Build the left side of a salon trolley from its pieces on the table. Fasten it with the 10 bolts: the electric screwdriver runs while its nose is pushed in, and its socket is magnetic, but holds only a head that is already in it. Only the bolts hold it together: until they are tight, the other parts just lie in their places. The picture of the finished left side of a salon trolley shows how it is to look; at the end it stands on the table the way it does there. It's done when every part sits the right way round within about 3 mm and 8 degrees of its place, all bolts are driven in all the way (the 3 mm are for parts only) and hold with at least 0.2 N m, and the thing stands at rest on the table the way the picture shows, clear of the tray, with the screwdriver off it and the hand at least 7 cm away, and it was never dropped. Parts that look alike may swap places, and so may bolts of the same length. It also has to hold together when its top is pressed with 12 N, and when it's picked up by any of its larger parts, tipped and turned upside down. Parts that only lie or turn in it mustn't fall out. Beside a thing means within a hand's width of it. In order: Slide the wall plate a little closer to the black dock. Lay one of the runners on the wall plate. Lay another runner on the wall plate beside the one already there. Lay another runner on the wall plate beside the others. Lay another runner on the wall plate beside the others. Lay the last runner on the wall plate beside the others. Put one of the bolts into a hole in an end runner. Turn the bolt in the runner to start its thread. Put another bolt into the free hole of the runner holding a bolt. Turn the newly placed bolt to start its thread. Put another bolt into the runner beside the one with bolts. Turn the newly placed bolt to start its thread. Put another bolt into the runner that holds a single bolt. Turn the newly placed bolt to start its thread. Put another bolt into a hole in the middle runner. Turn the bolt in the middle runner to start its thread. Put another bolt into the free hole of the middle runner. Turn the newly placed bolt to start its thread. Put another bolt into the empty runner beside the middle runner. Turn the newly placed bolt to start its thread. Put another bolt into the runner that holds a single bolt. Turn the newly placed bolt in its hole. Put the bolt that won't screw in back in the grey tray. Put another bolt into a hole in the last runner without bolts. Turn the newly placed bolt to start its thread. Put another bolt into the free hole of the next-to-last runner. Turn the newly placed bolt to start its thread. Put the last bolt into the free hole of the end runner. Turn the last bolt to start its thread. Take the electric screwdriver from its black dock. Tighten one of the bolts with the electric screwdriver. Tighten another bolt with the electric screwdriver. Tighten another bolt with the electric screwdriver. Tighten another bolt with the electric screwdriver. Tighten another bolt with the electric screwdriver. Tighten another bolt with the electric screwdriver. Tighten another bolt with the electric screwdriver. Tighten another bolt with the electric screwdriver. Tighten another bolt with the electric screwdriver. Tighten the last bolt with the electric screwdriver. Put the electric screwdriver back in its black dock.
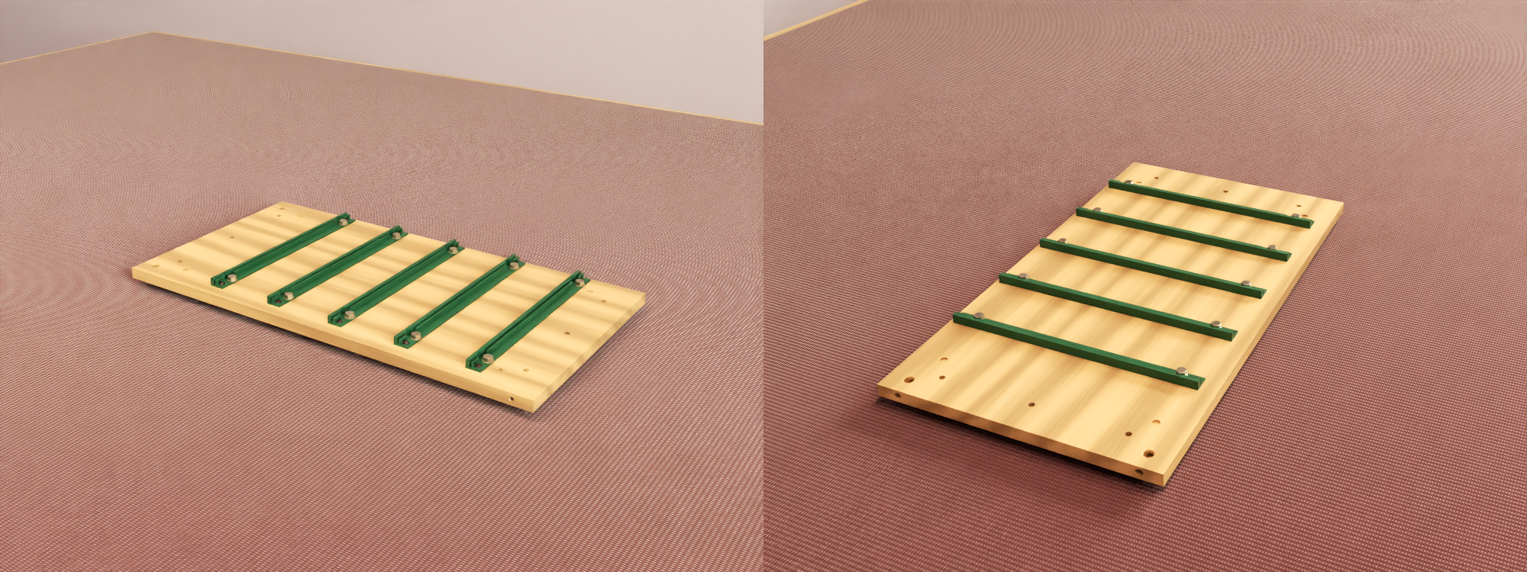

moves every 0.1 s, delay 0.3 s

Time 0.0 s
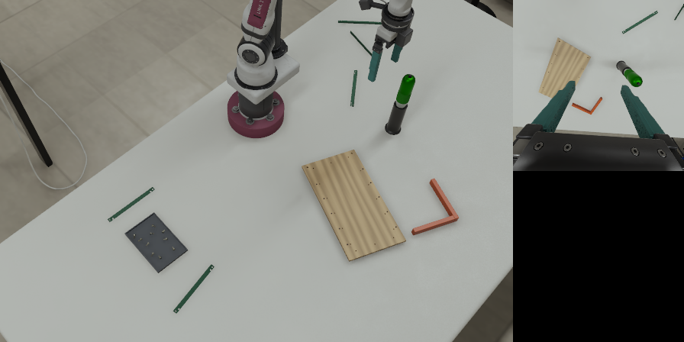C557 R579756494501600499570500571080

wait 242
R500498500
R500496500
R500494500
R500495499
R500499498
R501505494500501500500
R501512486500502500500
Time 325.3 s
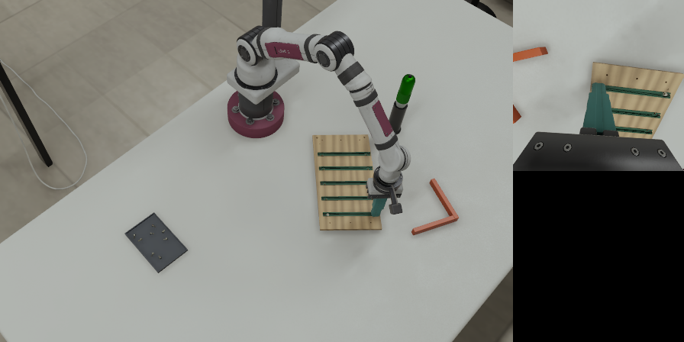C557 R582831433500600499400500504000

R500502500500558500500
R500502500500558500500
R500501501500558500500
R500501501500558500500
R500501500500558500500
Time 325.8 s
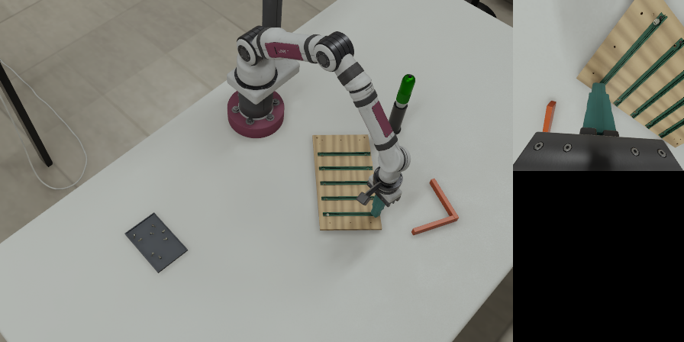C557 R581831433501600499462501592000

R500501500500558500500
R500501500501558500500
R500501500501558500500
R500501500500558500500
R500501500500558500500
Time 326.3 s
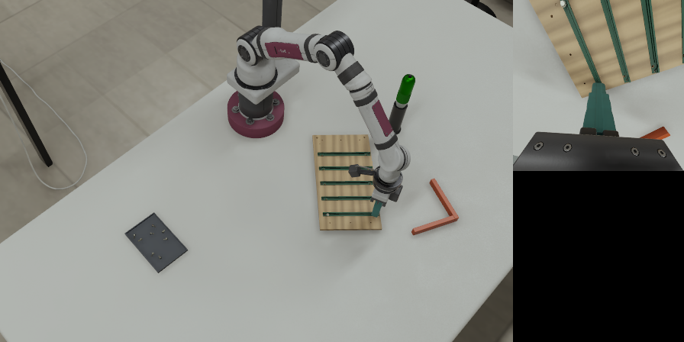C557 R581831434501600499561500579000

R500501500500558500500
R500501500500558500500
R500501500500558500500
R500501499500558500500
R500501499500558500500
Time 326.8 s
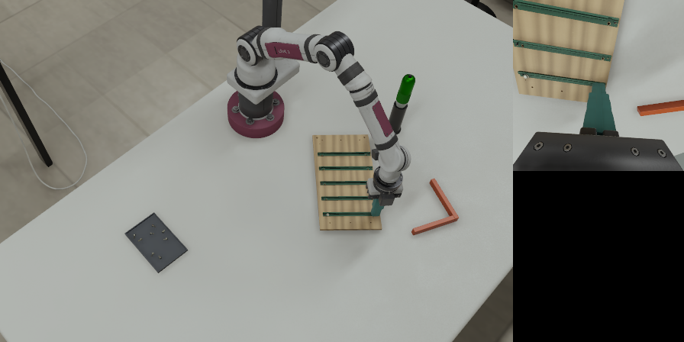C557 R581831435500600499600500497000

R500501500500558499500
R500502500499558499500
R500501500499558500500
R500501500500558500500
R500501500500558500500
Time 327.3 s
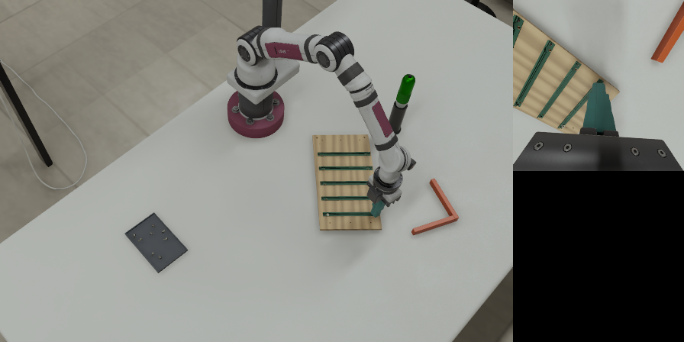C557 R582831434500600500548499412000

R500501500500558500500
R500501500500551500500
R500501500500542500500
R501500500500528500500
R501499500
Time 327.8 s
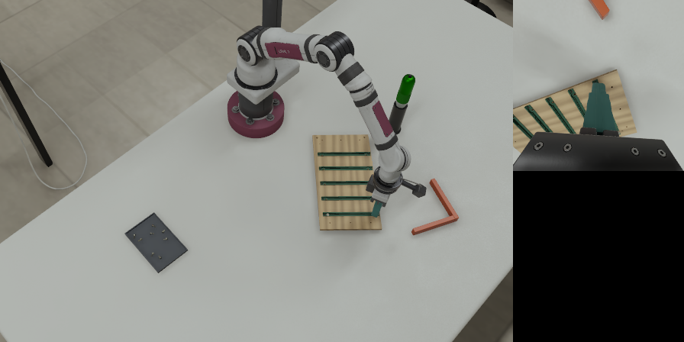C557 R582831434500600500441500419000

R500498500500489500500
R500498500500466500500
R500499500500451500500
R500500500500444500500
R500500500500442500500
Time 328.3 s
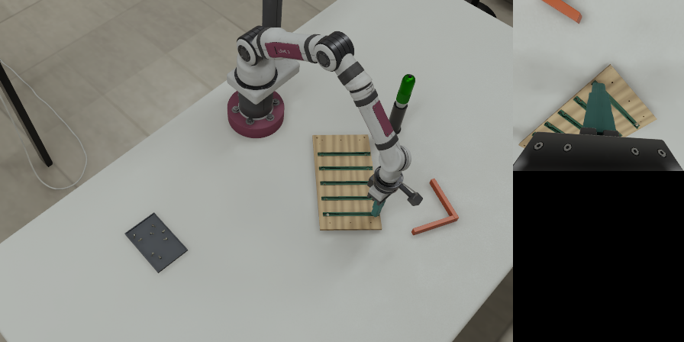C557 R582830434500600500439500421000

R500500500500442500500
R500500500500443500500
R500500500500443500500
R500500500501442500500
R500500500501443500500
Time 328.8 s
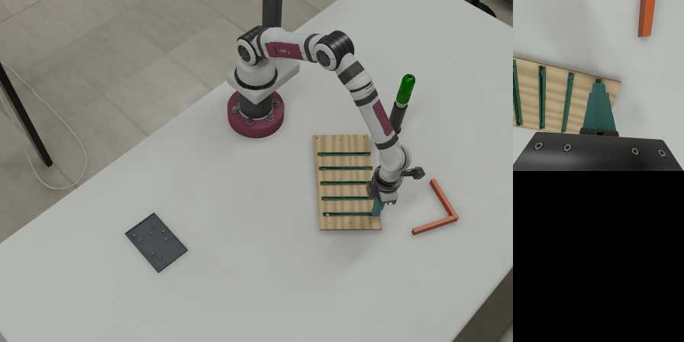C557 R582830434500600499536499407000

R500501500500457500500
R500502500500479500500
R500502500500508500500
R500502500500534500500
R500501500500550500500
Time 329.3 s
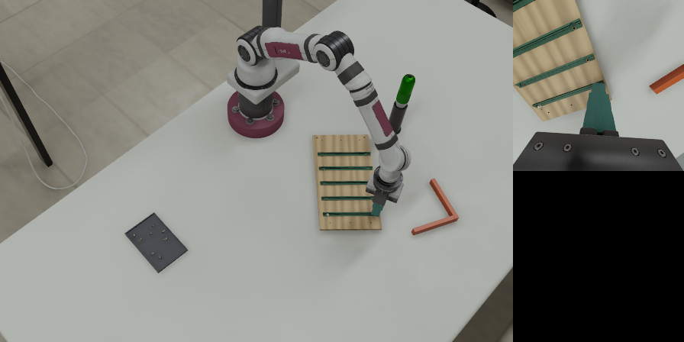C557 R582830435500600499593499462000

R500501500500556500500
R500501500500558500500
R500501500500558500500
R500502500500558500500
R500502500500558500500
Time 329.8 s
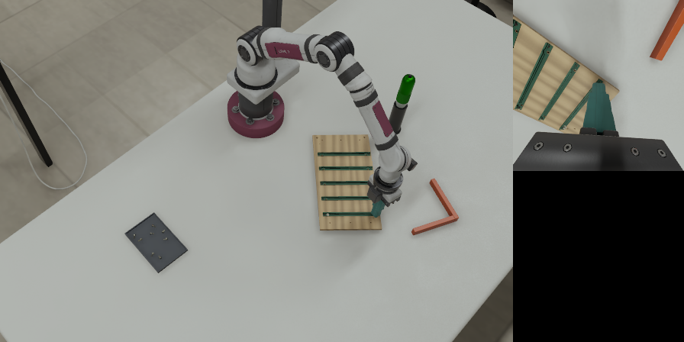C557 R582831434500600499535499406000

R500502501500558500500
R500501501500558500500
R500500501500544500500
R500499500500521500500
R499496501
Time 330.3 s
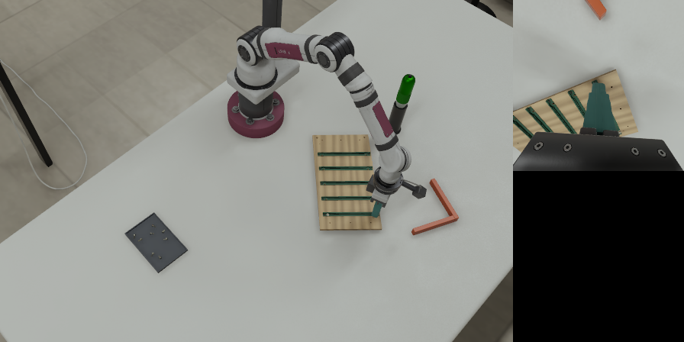C557 R582831434500600500436500423000

R498493503
R496493505
R495494505500500500500
R496496504
R498498502500500500500
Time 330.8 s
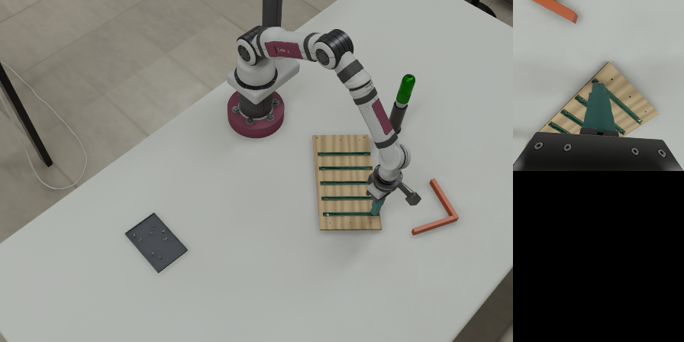C557 R581828435500600500423500436000

hold
hold
hold
hold
hold
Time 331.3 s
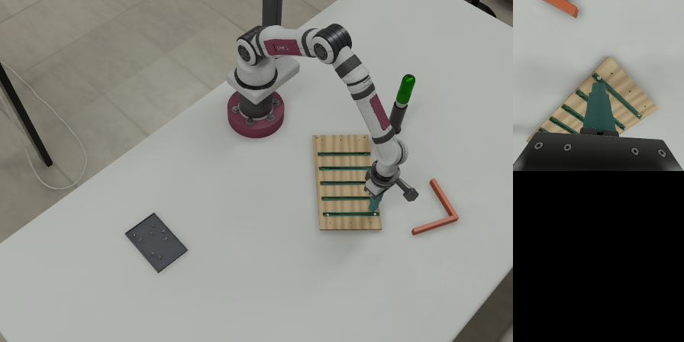C557 R580827436500600500423500436000

hold
hold
hold
hold
hold
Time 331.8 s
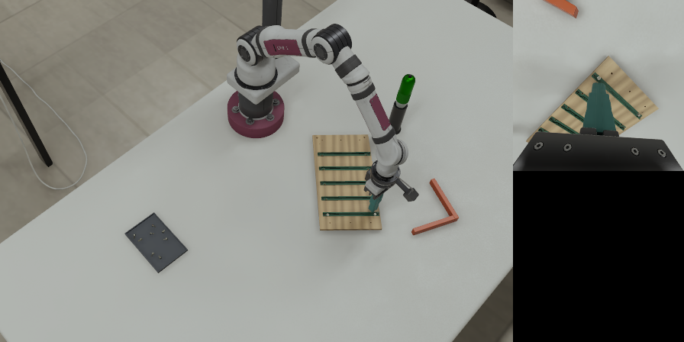C557 R580827436500600500423500436000

hold
hold
hold
hold
hold
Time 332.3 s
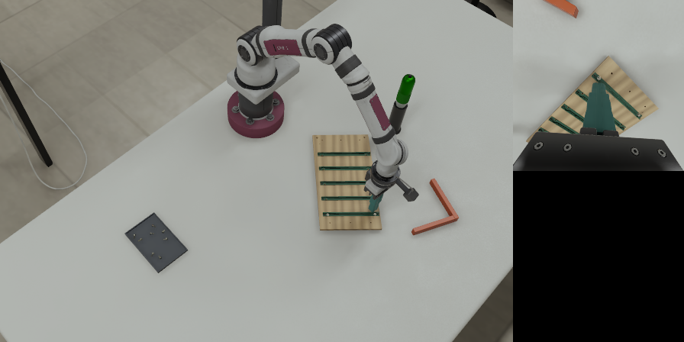C557 R580827436500600500423500436000

hold
hold
hold
hold
hold
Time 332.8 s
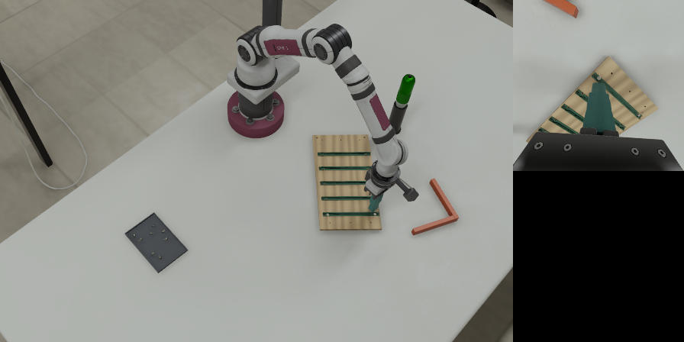C557 R580827436500600500423500436000

hold
hold
hold
hold
hold
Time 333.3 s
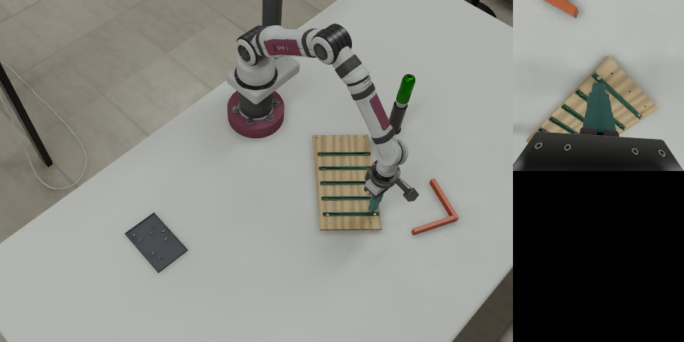C557 R580827436500600500423500436000

hold
hold
hold
hold
hold
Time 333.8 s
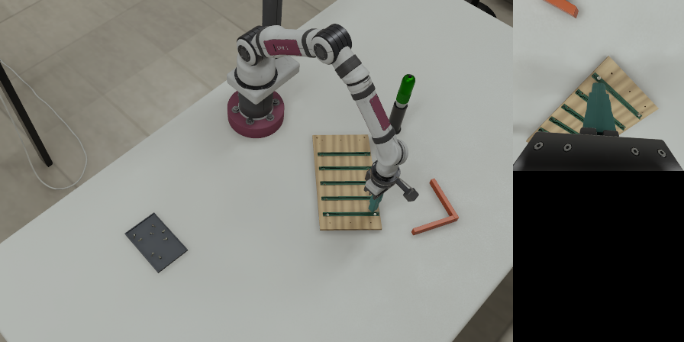C557 R580827436500600500423500436000

hold
hold
hold
hold
hold
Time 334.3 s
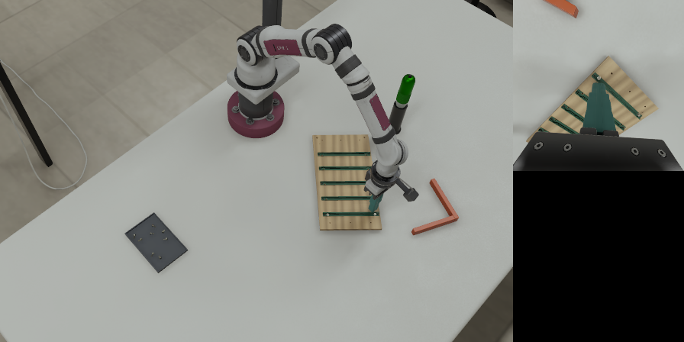C557 R580827436500600500423500436000

hold
hold
hold
hold
hold
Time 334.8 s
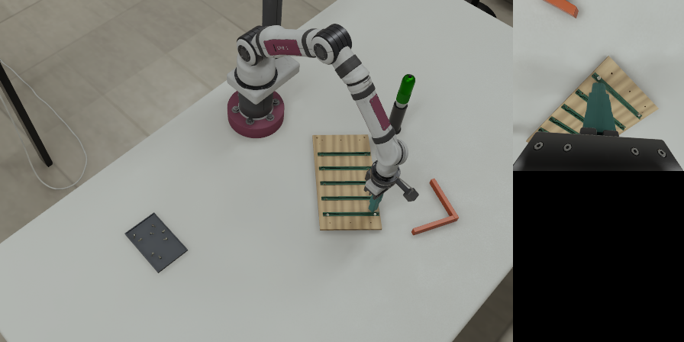C557 R580827436500600500423500436000

hold
hold
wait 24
R498500500
R495500499
R487499497
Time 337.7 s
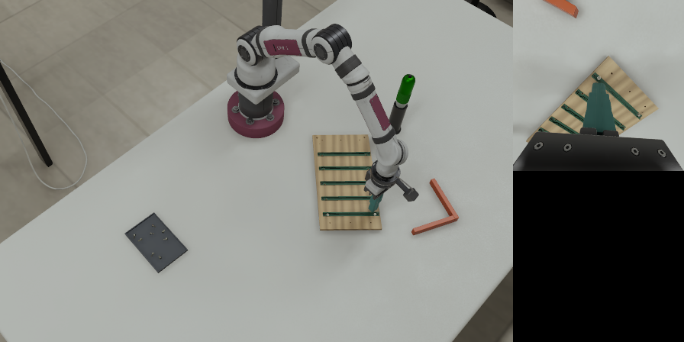C557 R580827436500600500423500436000

R478498495
R467497492
R457497489501501501500
R452497488
R450497489501501501514
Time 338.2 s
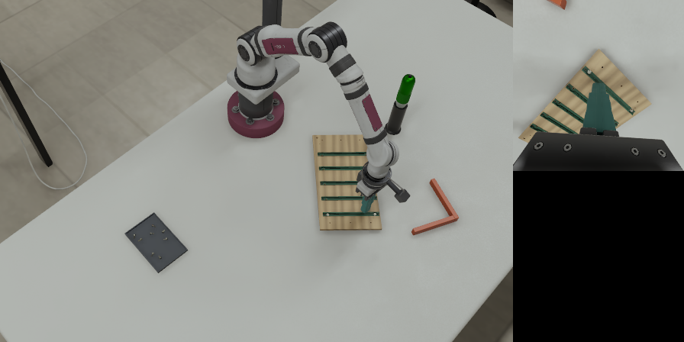C557 R571827434501600500423500436000

R449496489500501501510
R449497488500501502500
R449498488
R450499488501500502500
R449499487501501502500
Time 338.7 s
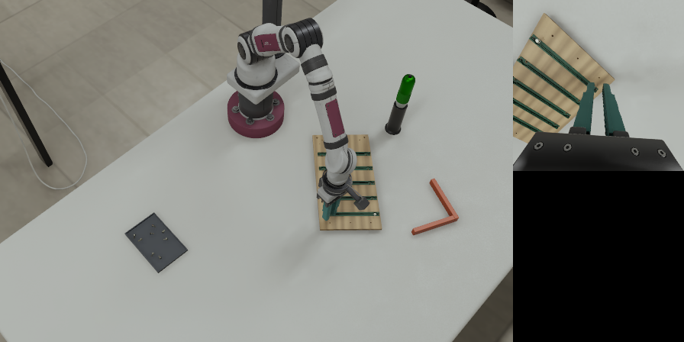C557 R545825428500600501422500437010

R449500487
R449500487
R450500487501501502500
R450500486
R450500485
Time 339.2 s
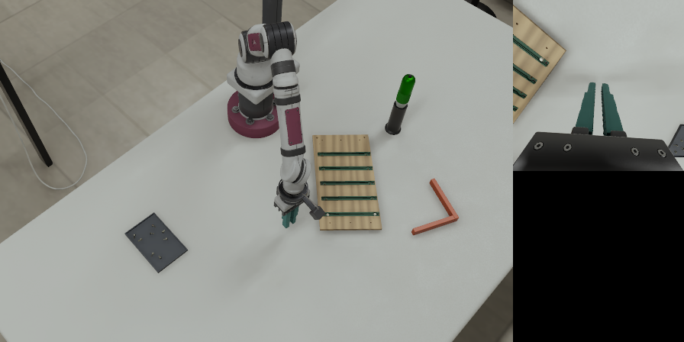C557 R519825422499600502421500438010

R449500485
R449501485500501502500
R449502485
R450504486
R450506487501500502500
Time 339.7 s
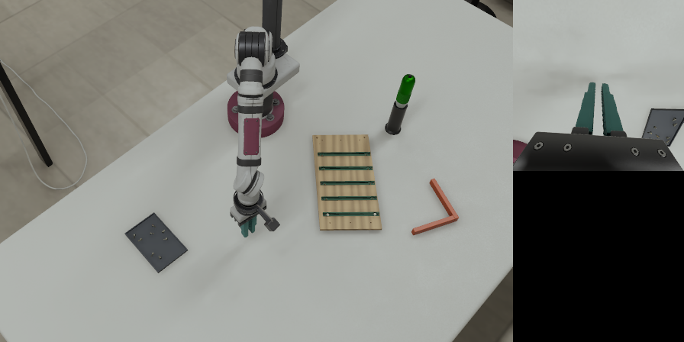C557 R492825414498600503421500439010

R449506487
R449506488500501502500
R449506489
R449505490
R451505490500501501500
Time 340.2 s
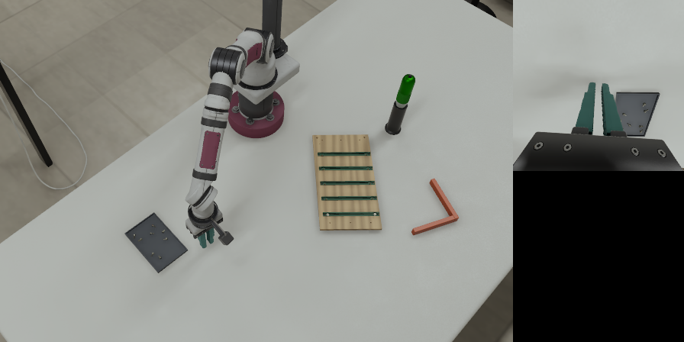C557 R466827408497600505420500440010

R458505493
R467504495500500502500
R479503497500500502500
R489502498
R495501499
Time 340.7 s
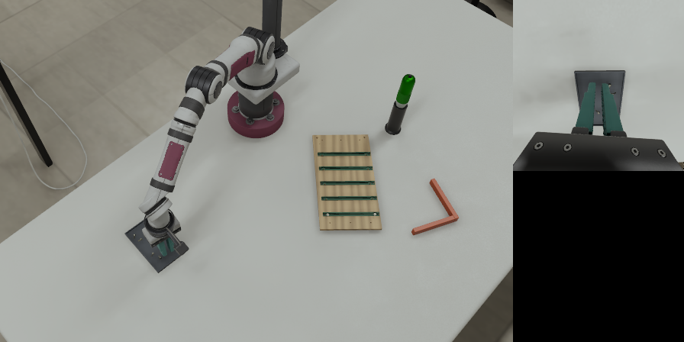C557 R445830405497600505419501441010

hold
hold
hold
hold
hold
hold
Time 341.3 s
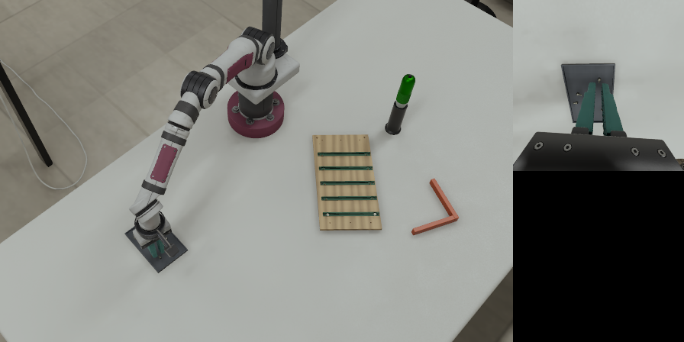C557 R441830404495600505419499441010

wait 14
R502503497
R504506494500499500500
R505507493
R505507493500499500500
R503506495
R501506499
R500504500
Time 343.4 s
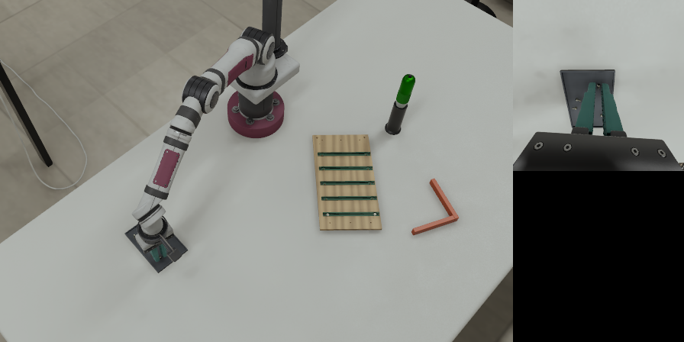C557 R442833401495600506420499440010

R500503500
R500502500
hold
hold
R499500500500500500490
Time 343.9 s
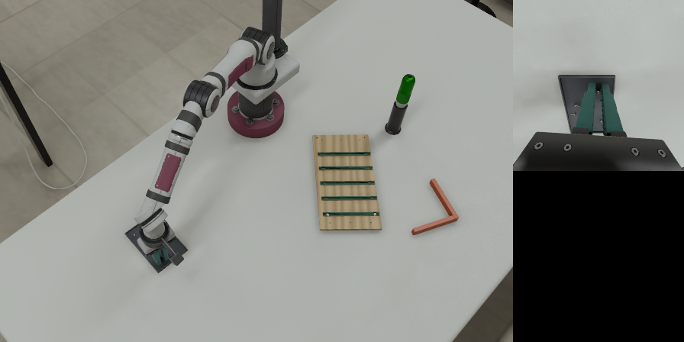C557 R443835401495600506420499440010

hold
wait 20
R500500500500500500515
R500500500500500500504
hold
hold
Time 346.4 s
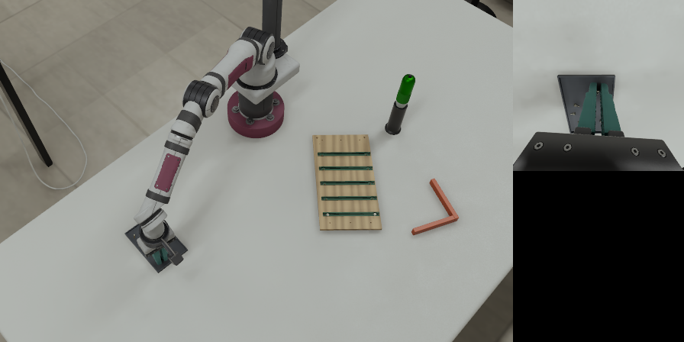C557 R442835401495600506420499440006

hold
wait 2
R501500499
R501500499500500500490
hold
hold
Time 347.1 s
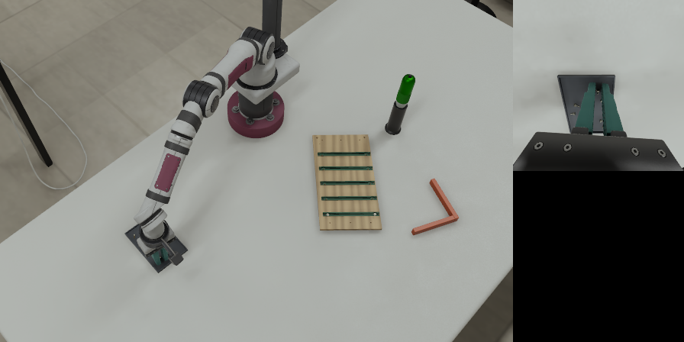C557 R442835401495600505420499440010

hold
hold
hold
hold
hold
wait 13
